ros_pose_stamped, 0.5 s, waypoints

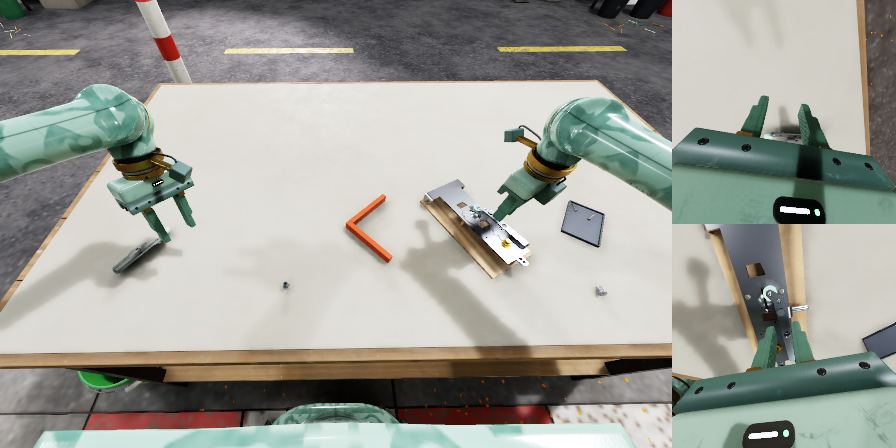R 517 -362 80, 2 2 -100, 52 -85 0, 21. L 472 307 95, -28 -5 -96, -80 57 20, 42. Base. Camera 172 -1 525, 58 -1 -81, -1 -100 0
right_pose: {position: {x: 0.5167, y: -0.3619, z: 0.0795}, orientation: {x: -0.963, y: -0.271, z: -0.013, w: 0.006}}
right_gripper: {position: 0.0214}
left_pose: {position: {x: 0.4718, y: 0.3070, z: 0.0946}, orientation: {x: 0.461, y: -0.876, z: -0.043, w: 0.137}}
left_gripper: {position: 0.0424}
base: {forward: 0.0000, left: 0.0000, turn_left: 0.000}

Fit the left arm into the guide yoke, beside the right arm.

right_pose: {position: {x: 0.5027, y: -0.3578, z: 0.1065}, orientation: {x: -0.911, y: -0.411, z: -0.005, w: 0.000}}
left_pose: {position: {x: 0.4573, y: 0.4122, z: 0.0700}, orientation: {x: 0.791, y: -0.562, z: -0.078, w: 0.229}}
left_gripper: {position: 0.0348}
